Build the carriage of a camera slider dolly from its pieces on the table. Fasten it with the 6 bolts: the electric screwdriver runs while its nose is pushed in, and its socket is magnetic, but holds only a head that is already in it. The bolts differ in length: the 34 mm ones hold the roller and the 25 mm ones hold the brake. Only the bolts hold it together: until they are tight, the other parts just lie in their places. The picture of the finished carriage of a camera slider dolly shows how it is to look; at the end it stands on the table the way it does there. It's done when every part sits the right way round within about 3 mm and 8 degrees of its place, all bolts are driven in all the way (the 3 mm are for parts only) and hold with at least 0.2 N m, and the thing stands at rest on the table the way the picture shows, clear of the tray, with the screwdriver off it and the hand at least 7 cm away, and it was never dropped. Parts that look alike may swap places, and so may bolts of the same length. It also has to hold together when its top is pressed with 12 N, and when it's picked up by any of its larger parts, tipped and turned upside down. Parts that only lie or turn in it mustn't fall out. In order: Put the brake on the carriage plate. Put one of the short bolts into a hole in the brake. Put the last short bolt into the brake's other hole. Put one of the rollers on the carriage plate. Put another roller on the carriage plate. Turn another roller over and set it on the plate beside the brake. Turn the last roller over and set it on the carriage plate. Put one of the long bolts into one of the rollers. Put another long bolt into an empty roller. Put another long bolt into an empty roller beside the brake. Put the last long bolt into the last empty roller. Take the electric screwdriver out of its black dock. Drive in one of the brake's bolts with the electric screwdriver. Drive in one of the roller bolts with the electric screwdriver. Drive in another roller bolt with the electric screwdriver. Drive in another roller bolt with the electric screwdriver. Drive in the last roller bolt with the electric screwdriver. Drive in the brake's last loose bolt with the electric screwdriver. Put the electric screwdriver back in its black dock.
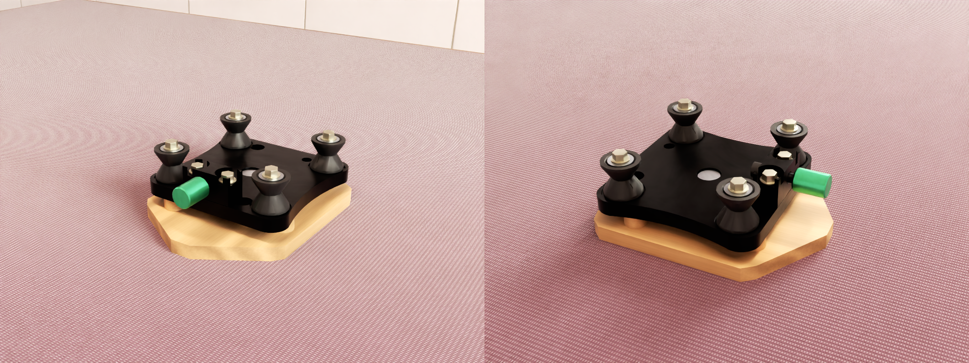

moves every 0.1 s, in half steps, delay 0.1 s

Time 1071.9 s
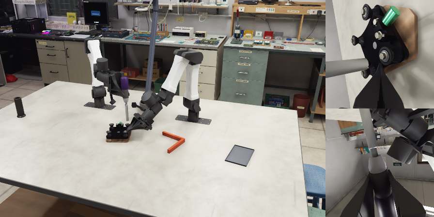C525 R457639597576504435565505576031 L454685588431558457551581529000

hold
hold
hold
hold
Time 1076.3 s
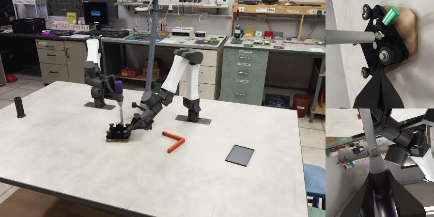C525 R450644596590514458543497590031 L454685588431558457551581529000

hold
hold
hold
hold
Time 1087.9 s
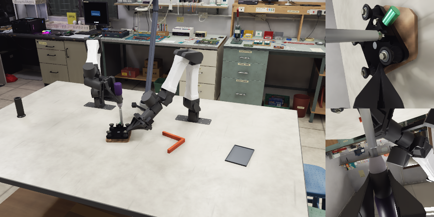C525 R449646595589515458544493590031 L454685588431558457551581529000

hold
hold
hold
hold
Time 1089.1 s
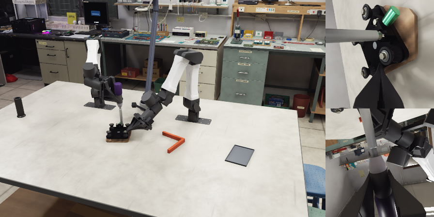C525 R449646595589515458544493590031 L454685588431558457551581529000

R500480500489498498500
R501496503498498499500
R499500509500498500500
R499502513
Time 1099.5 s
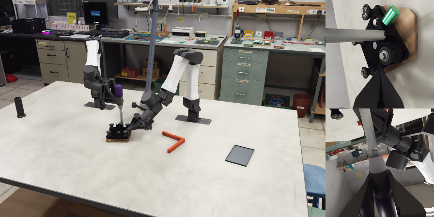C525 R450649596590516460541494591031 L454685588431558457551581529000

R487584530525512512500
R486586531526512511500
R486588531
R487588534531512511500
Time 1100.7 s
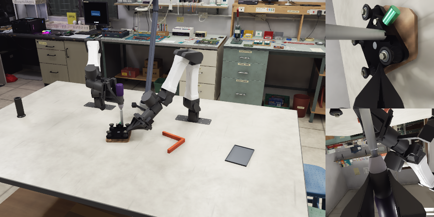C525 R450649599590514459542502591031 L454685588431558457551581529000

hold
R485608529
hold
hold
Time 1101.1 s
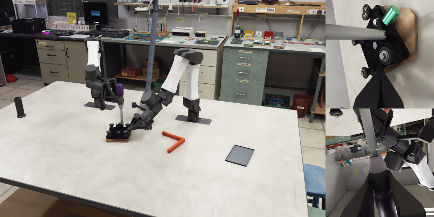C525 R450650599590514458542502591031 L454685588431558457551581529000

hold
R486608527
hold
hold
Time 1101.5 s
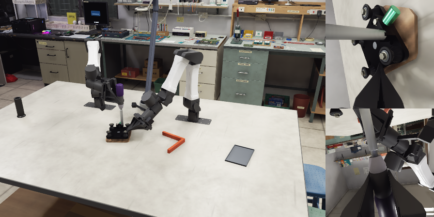C525 R450650599590514458542502591031 L454685588431558457551581529000

hold
R486608524
hold
hold
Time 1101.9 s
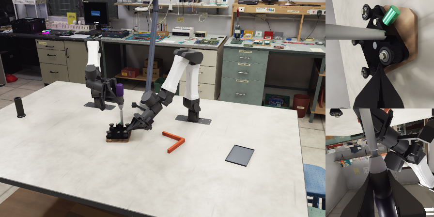C525 R450650599590514458542502591031 L454685588431558457551581529000

hold
hold
hold
hold
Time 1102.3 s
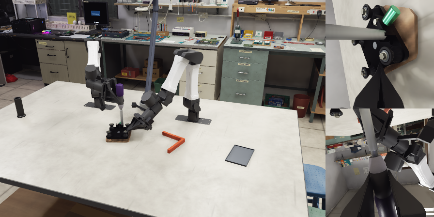C525 R450650599590514458542502591031 L454685588431558457551581529000

R490578522534506509500
R495528516512502503500
R499486509494500499500
R502456504480498498500
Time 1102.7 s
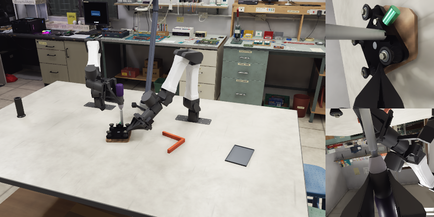C525 R450650599590513458542502591031 L454685588431558457551581529000

R504444500474496496500
R503434499470496496500
R502424501465498496500
R501412503462496494500
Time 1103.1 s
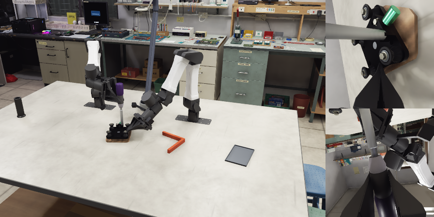C525 R450648599590512459541503591031 L454685588431558457551581529000

R502404504459496494500
R502400504457496493500
R502404504
R502418501464496495500
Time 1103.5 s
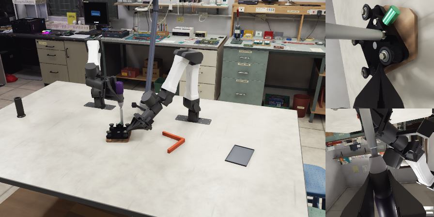C525 R450646600590511458542505591031 L454685588431558457551581529000

R503430499
hold
hold
hold
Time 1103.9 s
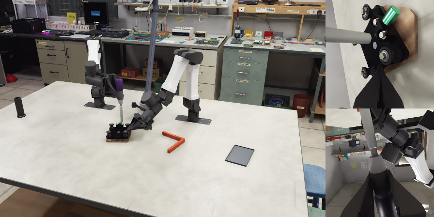C525 R450643600590508458542509590031 L454685588431558457551581529000

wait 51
R503434502472494497500 L584624543522500448500
R502424504 L580616545522500450500
R497424510472490500500 L579612544
R491426516476486502500 L579612544521500452500
R477426519478484506500
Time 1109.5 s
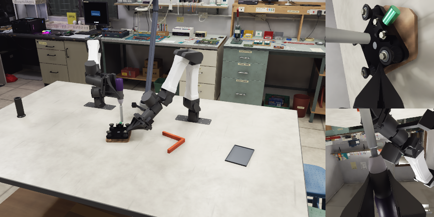C525 R450642600590508458541510591031 L454685588431558457551581529000

R460422521483484506500
R445416526483484506500
R432408532484486504500
R427404538485488503500
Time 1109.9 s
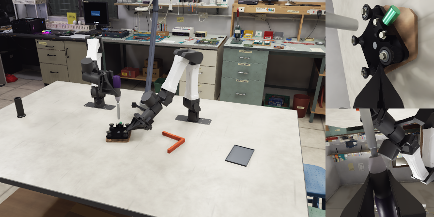C525 R446639601591510461538511592031 L454685588431558457551581529000

R426400542484492500500
R427404538484500500500
R425408528486508501500
R423424505490520501500
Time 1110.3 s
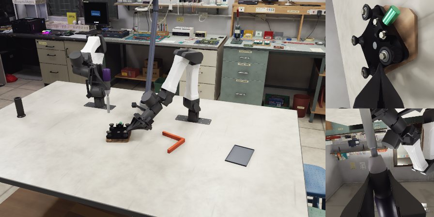C525 R432630603590512458540512591031 L454685588431558457551581529000

R419442480496532502500
R412456460497542505500 L576608540520500454500
R406460447493548508500 L570600539521500457500
R394460440492552509500 L556570531516500465500
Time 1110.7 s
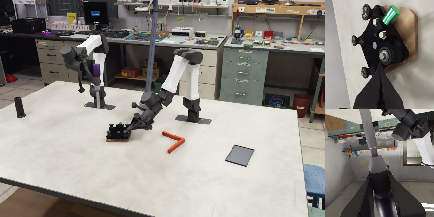C525 R420626602584513447552510585031 L454685588431558457551581529000

R385458439489554510500 L534530520510500478500
R380456443489556510500 L528500516505502484500
R378456447487556511500 L525480517498506487500
R379454454485556510500 L526466515490514485500
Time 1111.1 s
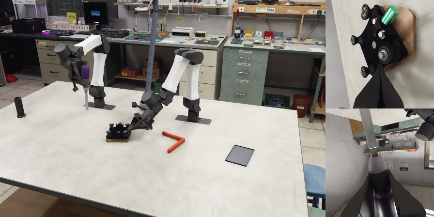C525 R407626596568517429571508570031 L455685588432559457551581529000

R375450456484556511500 L527458514483522481540
R372444462482556510500 L530462508475532471500
R368440468482556510500 L536474502470540461500
R365436476481556512500 L546498497469548449500
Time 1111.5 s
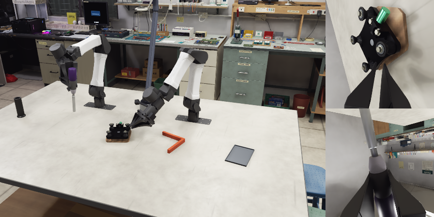C525 R391627592548521415586508551031 L458681590433562458558578523024

R364430483481556512500 L560522493471554439500
R364426487480556514500 L570532492472558433500
R363424492478556513500 L574528493474564429500
R362424498478556513500 L580522494479568430500
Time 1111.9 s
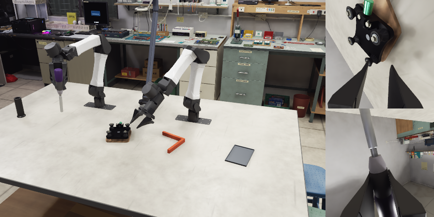C525 R376627591528522407595508531031 L462679588438567460573569503040

R360424506477558515500 L584512496481570431500
R360420513477558515500 L590502497483574434500
R362416518476558516500 L594496502486576436500
R363410524476558516500 L597490504490578438500
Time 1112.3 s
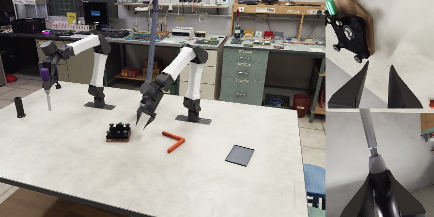C525 R358627593501523403600508503031 L471679585451580465587541472040

R363408528475556518500 L597486504494580439500
R363406535474556517500 L596480506499582443500
R365406544473558519500 L596474506502584445500
R368404550473558519500 L593468504503582451500
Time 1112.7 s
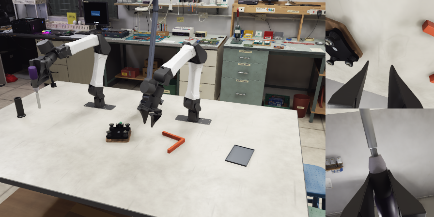C525 R341625598477523405597508478031 L482676583462589473581517444040

R370402556474558520500 L587462502507578457500
R374396560473556521500 L574458500507566465500
R377392567472556523500 L558460497509554473500
R381390572472556523500 L541466497508540479500
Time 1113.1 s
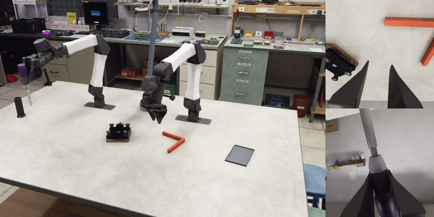C525 R326624606454521414589507454031 L492671582473595482562503421040

R384390578471558525500 L529476498
R389390583471558525500 L520484502
R395392587470558527500
R402392591472556528500 L508496502
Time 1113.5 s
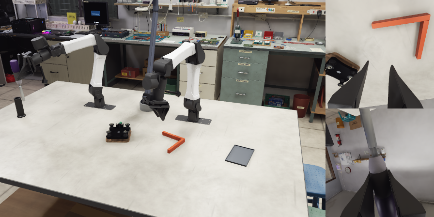C525 R312622617434519428574506433031 L497667581478597487550499413040

R406392596472556528500
R410388602473556530500
R412384606472556532500
R417396602475552531500
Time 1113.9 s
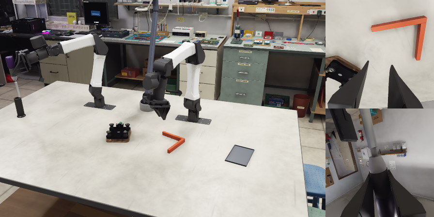C525 R301620630418516445556503417031 L498666582480597488548499412040

R425418595477546531500
R438436577481538528500
R453448560484528528500
R467462541485520526500
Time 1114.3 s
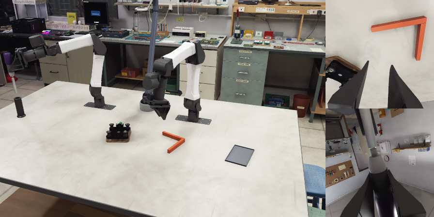C525 R292619644408512464536500407031 L498666582480597488548499412040

R477480524487512522500
R485488514489508519500
R486480508
R487466506491506520500
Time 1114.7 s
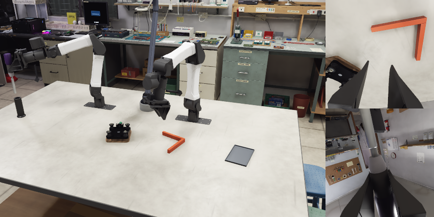C525 R289622648405511470530499405031 L498666582480597488548499412040

hold
hold
hold
hold
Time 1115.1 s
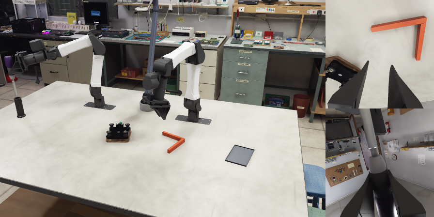C525 R289625648405512471529499404031 L498666582480597488548499412040

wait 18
R492444502491502520500
R497440498490500517500
R499440497
R499442497491500516500
R499442497
hold
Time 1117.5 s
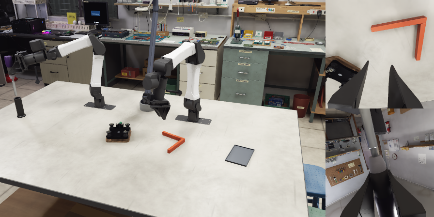C525 R289625648405512471529499404031 L498666582480597488548499412040

hold
hold
hold
hold
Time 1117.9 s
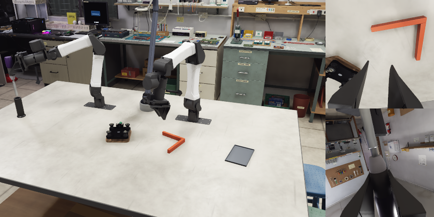C525 R290626648405513471529498404031 L498666582480597488548499412040

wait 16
R490440497
R485450494494500518500
R479460492
R477468491495500516500
R475472492496500514500
R476470493496500514500
R478462494
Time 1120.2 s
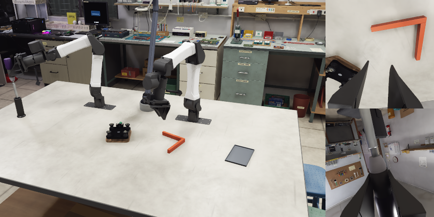C525 R289629648406516471529499404031 L498666581480597488548499412040

hold
hold
hold
hold
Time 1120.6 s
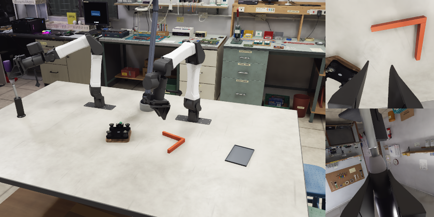C525 R288631648406518471529499404031 L498666581480597488548499412040

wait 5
R487436495492500525500
R487426495491498532500
R489430496489498538500
R489440496487498541500
R492466498490498541500
R490484497491498539500
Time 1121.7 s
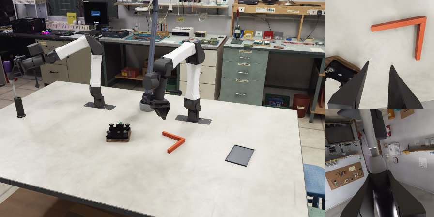C525 R287633648406515471530499404031 L498666581480597488548499412040

R489490498
R489496498492498537500
R491504499494498534500
R493508500
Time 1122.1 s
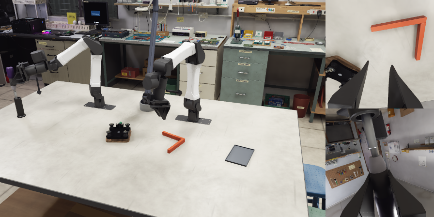C525 R288640648405512471530499404031 L498666581480597488548499412040

R495502501494498529500
R493490500
R491476499494498529500
R488466497
